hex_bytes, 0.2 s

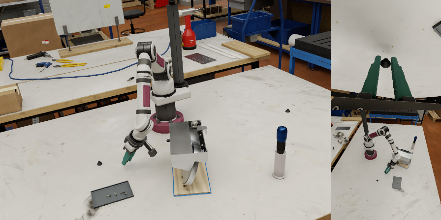R -239 782 1127, -42 84 34, -62 1 -78, 21. Camera 818, -4 45 89, 99 10 0

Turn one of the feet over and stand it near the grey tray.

83C7FA8A3800800800FE6
